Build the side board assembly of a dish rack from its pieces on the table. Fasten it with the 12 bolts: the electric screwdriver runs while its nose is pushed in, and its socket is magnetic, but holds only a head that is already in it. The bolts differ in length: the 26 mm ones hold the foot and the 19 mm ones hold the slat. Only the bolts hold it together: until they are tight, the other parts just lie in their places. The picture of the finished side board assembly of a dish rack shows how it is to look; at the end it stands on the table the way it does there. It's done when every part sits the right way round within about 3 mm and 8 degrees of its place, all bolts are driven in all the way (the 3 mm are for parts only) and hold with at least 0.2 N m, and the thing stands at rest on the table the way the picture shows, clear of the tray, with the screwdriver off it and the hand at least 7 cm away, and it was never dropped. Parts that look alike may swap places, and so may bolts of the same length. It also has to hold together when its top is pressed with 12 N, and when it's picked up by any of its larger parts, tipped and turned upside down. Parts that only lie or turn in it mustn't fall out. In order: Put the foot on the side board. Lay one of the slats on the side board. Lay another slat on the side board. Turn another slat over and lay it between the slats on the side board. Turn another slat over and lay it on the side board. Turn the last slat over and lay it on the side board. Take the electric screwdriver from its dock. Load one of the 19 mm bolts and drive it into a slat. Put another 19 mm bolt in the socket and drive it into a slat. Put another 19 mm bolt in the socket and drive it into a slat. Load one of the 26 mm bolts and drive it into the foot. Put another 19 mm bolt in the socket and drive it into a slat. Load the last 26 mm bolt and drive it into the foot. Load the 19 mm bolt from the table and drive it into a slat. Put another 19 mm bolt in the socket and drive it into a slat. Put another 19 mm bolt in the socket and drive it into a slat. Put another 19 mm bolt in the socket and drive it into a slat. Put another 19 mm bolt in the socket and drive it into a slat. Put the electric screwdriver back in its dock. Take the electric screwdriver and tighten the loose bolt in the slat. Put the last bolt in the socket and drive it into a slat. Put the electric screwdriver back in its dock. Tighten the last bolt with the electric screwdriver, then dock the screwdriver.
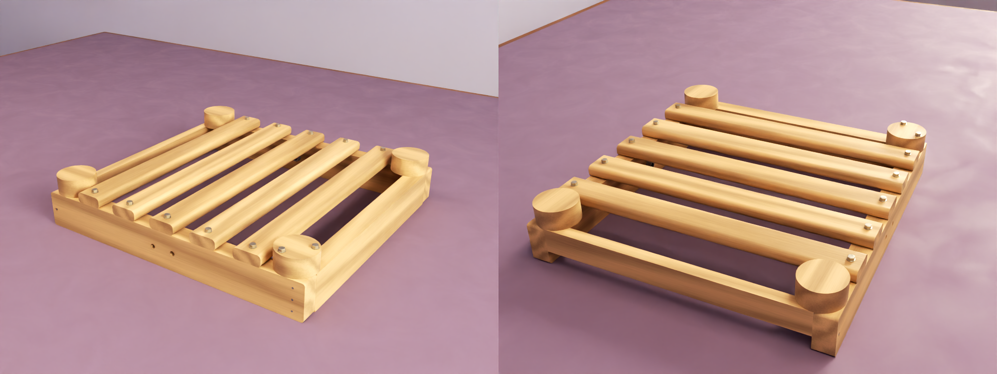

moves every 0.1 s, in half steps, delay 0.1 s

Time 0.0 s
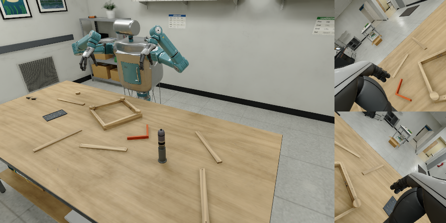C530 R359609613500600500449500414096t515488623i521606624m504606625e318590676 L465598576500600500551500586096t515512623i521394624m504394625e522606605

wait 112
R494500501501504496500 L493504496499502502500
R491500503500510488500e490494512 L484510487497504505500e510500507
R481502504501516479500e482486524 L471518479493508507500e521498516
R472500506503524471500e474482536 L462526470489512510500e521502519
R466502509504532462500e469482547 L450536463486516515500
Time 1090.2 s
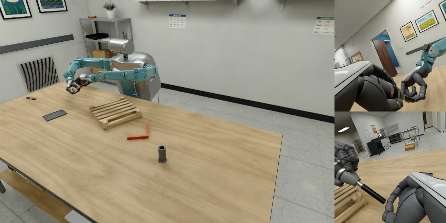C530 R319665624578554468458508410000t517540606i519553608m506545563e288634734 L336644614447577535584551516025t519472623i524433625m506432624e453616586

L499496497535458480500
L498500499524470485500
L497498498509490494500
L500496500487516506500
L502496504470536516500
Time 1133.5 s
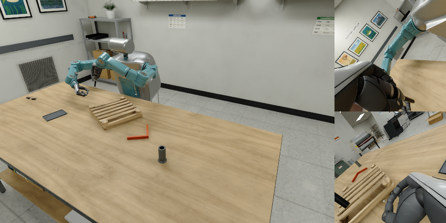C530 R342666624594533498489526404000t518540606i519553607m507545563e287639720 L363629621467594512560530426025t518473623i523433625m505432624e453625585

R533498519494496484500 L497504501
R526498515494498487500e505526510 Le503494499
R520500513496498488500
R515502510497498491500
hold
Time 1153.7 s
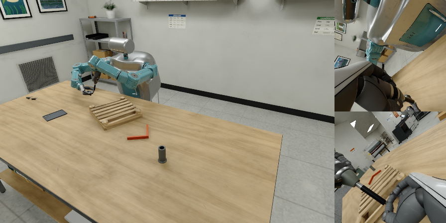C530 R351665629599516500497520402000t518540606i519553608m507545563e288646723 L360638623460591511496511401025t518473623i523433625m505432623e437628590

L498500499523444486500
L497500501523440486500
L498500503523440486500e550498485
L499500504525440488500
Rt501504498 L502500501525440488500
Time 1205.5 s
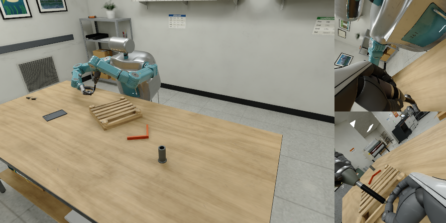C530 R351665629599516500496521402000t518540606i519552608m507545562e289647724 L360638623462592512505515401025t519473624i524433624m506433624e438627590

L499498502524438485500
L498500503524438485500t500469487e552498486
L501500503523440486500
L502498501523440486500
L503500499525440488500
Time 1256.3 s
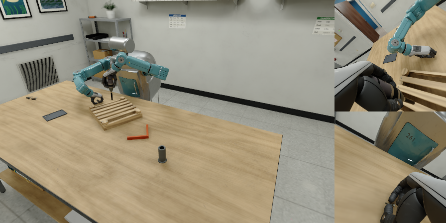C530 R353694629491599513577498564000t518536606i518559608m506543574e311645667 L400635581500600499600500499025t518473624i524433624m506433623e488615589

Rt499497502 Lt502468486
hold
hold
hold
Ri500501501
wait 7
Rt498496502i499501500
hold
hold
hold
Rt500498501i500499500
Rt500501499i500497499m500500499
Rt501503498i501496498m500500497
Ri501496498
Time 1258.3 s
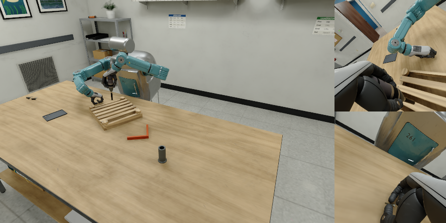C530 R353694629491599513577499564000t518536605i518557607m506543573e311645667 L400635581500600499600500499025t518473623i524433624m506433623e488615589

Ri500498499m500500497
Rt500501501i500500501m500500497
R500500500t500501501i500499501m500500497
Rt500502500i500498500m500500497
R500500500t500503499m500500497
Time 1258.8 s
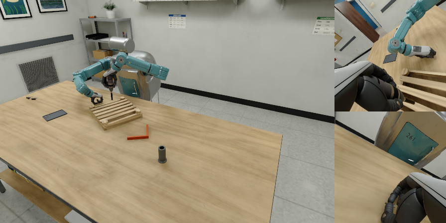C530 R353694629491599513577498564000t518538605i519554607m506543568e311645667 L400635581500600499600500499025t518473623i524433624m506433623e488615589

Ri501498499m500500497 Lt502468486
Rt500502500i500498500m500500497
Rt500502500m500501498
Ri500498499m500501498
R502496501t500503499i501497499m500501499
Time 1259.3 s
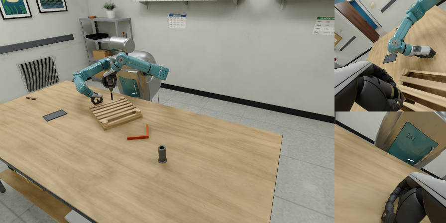C530 R353694629491599513577498564000t518540605i519553607m506544564e311645667 L400635581500600499600500499025t518473623i524433624m506433623e488615589

R502492501m500501499
R500486500
R498484499t500504499
R498480499
R499480502 Lt502468486
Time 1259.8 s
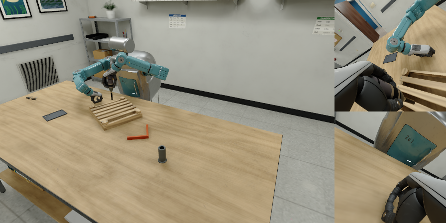C530 R353691629491599513577499564000t518540606i520553607m506545563e311644667 L400635581500600499600500499025t518473623i524433624m506433623e488615589

R501486503t500504498i500496498
hold
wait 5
Li497517494
R500500500498500499500
R500496500
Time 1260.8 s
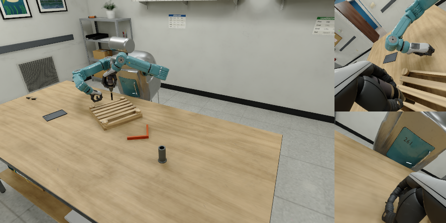C530 R353689629491599513577498564000t518540606i519553608m506545563e310643667 L400635581500600499600500499025t519473623i524433624m506433623e488615589

R501490503497502498500
R501486506495504497500
R502482508493506493500
R504480512488506490500
R506476516485508486500e466494537
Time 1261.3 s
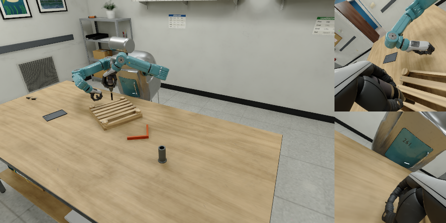C530 R353686630495599509579499562000t518540606i519553608m506545563e308643670 L400635581500600499600500499025t519473623i523432624m506433623e488615589

R507470522483510482500t501504498
R506466523480512480500 L499498502
R507466526478512479500 L494496506504498501500e499492502
R509468527479512477500 L488494511507498500500
R509470527479512477500 L480492520513496502500
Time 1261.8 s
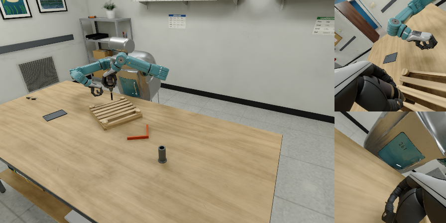C530 R355678635510599492584496555000t518540606i519553608m506545563e298642682 L399635581500600501600500499025t519473623i523432624m506433623e488615589

R507470529479512477500 L471490529518494502500
R509470530478512476500 L462490540527492503500
R512470529478512476500 L452490548532490502500
R510474525481512478500 L444492557539486502500
R508478524483510482500 L438492562544486502500e457500493
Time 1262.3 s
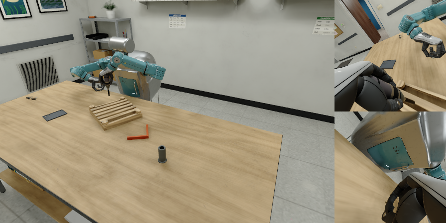C530 R359670642528591470588488546000t518540606i519553608m506545563e291645700 L391633591498598520600501506025t519473623i523433624m506433623e481614587

R506484520485508483500 L436496565545486501500
R506486516488506485500 L439502568543486500500i498516495
R504492512492504490500 L443512565539488499500
R502494508494502494500 L452516559533492500500e470514495
Re497498512 L461518553526494500500
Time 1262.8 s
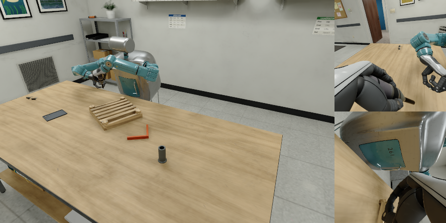C530 R361665646537582457589482542000t518540606i519553608m506545563e289646713 L374632609493583556598496518025t519473623i523432624m506433623e470617586

R502498501499500497500 L469518544520494499500
L478516533513496499500
R500502500 L486514522507498500500
L492510512
L497506508
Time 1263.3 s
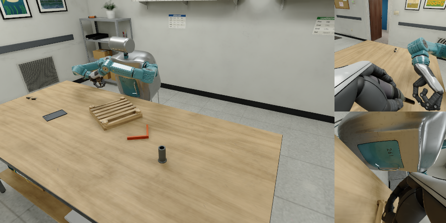C530 R361664647539581455589480542000t518540606i519553608m506545563e289646714 L366637621491572568598492521025t519473623i523432624m506433623e465619585

hold
L500500500
hold
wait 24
Lm499514495
hold
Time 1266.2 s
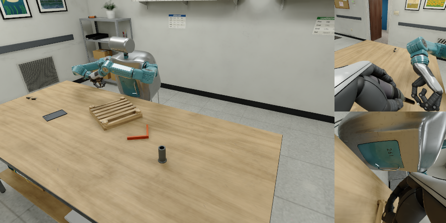C530 R361665647539581455589480542000t518540606i519553608m506545563e289646714 L366638622491572568598493521025t519473623i523432624m506433623e464620585

hold
hold
Lt501468487
hold
hold
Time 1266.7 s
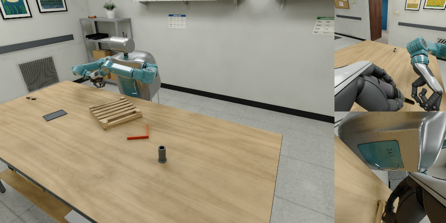C530 R361665647539581455589480542000t518540606i519553608m506545563e289646714 L366638622491572569598493521025t518473623i523432624m504433624e464620585

hold
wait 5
Ri501497498
hold
hold
Lt501468487
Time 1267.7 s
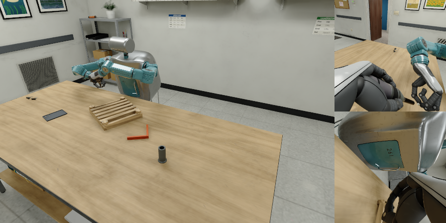C530 R361665647539581455589480542000t518540606i519553608m506545563e289646714 L366638622491572569598493521025t518473623i523432624m504433624e464620585

hold
hold
L501500503
L499504509m501513494
L497506515
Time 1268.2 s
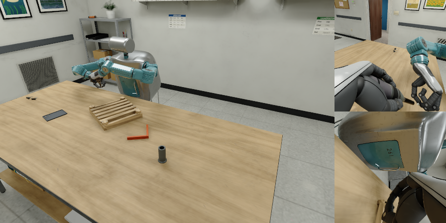C530 R361665647539581455589480542000t518540606i520553608m506545563e289646714 L366638622491572568598493521025t518473623i523433624m504433624e464620585

L498508518
L498510518
L497510515
L497508512
R500498500 L497504508
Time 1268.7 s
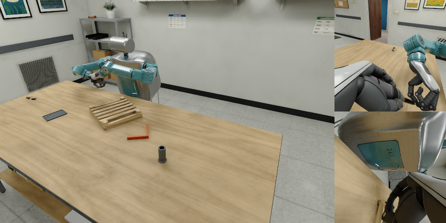C530 R361665647539581455589480542000t518540606i520553608m506545563e289646714 L365641626491572568598493521025t518473624i523432624m505433623e464620585

L499504504t501468487
L501502503
L499500502i499516495
L499500502
hold
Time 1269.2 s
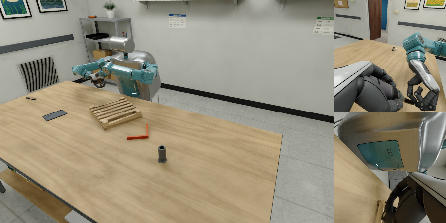C530 R361664647539581456589480542000t518540606i520553608m506545563e289646714 L365642627491572569598493521025t517473623i524433624m505433623e463620585

hold
hold
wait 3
L500498500499502504500
L502500501495518518500
L502500501491536535500
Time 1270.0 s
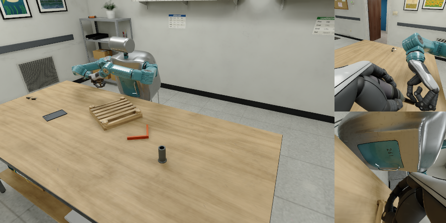C530 R361664647539581455589480542000t518540606i520553608m506545563e289646714 L365642627490572568598495519025t517473623i524433624m505433623e463621585

R500500500 L501500503489546543500
L498498503488548547500
L499498504488548547500
L502500501489544543500e472552506
L503500499492528526500t502468487
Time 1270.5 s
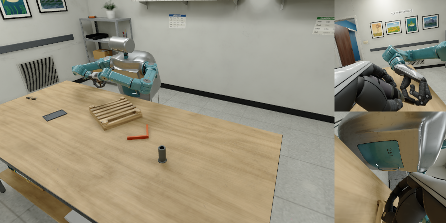C530 R361664647539581455589480542000t519540606i520553608m506545563e289646714 L365642628488575565591534477025t517473623i524433624m505433623e460638585

L503500499498508506500
L501500498505484482500
L498502499509464465500
L497502501510454456500
L499500502511452454500e524426496
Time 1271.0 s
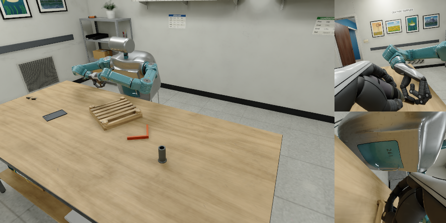C530 R361664647539581455589480542000t519540606i520553608m506545563e289646714 L365642627490575566596526486025t518473623i524433624m505433623e460637584

L499498502511452454500
L497498501511450454500t503468486
L498498503512450456500
L501498503512452456500
L502500501512452453500e488430518
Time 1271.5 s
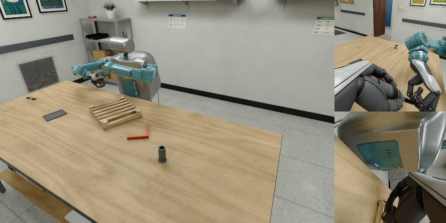C530 R361664647539581455589480542000t519540606i520553608m506545563e289646714 L365642628490571569594484530025t518473623i524433624m505433623e463618585

L503502499512452453500
Rt501504497 L503502499511452454500
L501502498510456459500
L498500499506472473500i497516494
L497498501502492494500
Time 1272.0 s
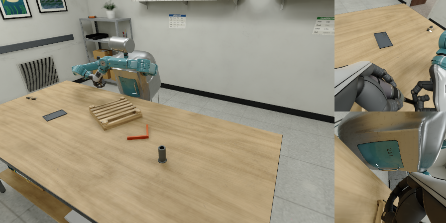C530 R361664647539581455589480542000t519540606i520553607m506545563e289646714 L365643628489568573561447559025t518473623i524433624m505433623e458603590

L498498499495518518500e512512493
L500498500490538537500
R502502501 L500498500488546544500
L502498501488548544500
L500498500487548546500
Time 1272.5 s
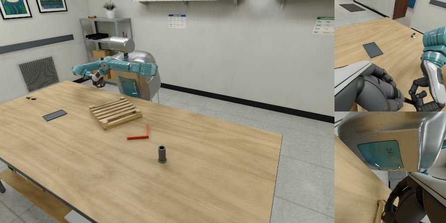C530 R361665647539581455589480542000t519540606i520553607m506545563e289646714 L365643628491570571584468543025t518473623i524433624m505433623e461608588

R500500500 L501496498489544543500
L502492494494526527500
L501490491498510511500
L502488489
R499498502 L502486489
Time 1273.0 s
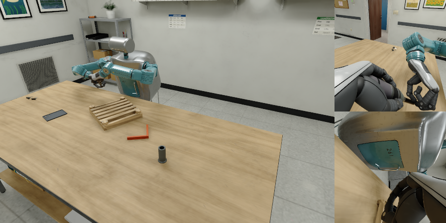C530 R361664647539581455589480542000t519540606i520553607m506545563e289646714 L365642627491572568598493521025t519473623i524433624m505433623e463621585

L504484486
L504480483
Rt500504498 L501480479t501468487e504490501
R501502498t499503499i500497498 L501484479
L502490487
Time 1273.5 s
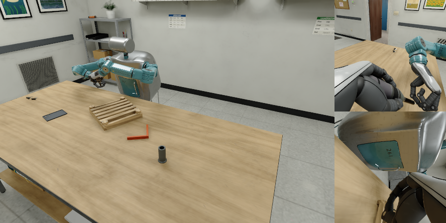C530 R361664647539581456589480542000t519541605i520552607m506545563e289646714 L366638623491572568598493521025t518473623i524433624m505433623e464619585

R500498500 L499500504
Ri501496498
R499500502
L500500500
hold
hold
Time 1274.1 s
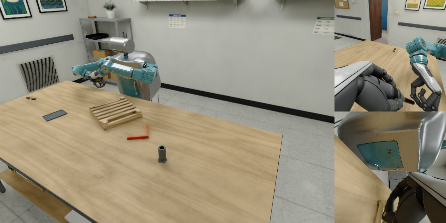C530 R361664647539581455589480542000t518541605i519552607m506545563e289646714 L366638623491572568598493521025t518473623i524433624m505433623e464619585

hold
hold
hold
hold
hold
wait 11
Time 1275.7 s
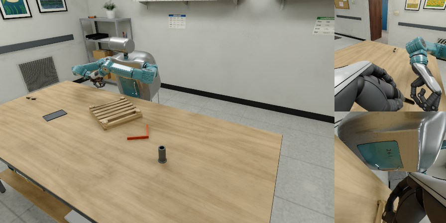C530 R361664647539581455589480542000t518541605i519552607m506545563e289646714 L366638623491572568598493521025t518473623i524433624m505433623e464619585

hold
hold
hold
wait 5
R499498502 L501496498
R498496503 L501494496
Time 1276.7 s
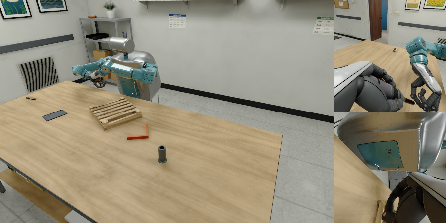C530 R361664647539581455589480542000t518541605i519552607m506545563e289646714 L366638623491572568598493521025t518473623i524433624m505433623e464619585

R491492506501502498500 L503490488
R484488506504506498500 L506486480497498498500
R474488500508512495500m500500501 L507482467493496496500
R462488489512522493500t500501499i500499499m500499505 L509480453492496495500
R452492475518532490500t499497500i499503500m500499508 L514480442489494491500
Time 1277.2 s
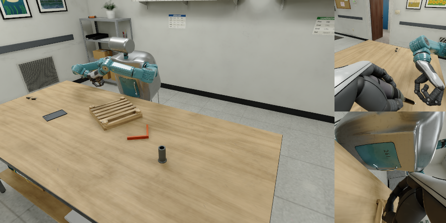C530 R357662648538581456590478537000t518541605i519552607m506545563e288645718 L367635618491574567597492522025t518473623i524433624m505433623e465618585

R446498462523542486500t499496501i499505501m500500507 L519478431484490487500
R440502453524548485500m500500506 L521478420480488487500
R436504451524550485500m500499504 L524484413478488486500e505466508
R434504452523550486500e500488512 L526490409477486485500
R435504450522552485500 L525494407475484484500e501472510
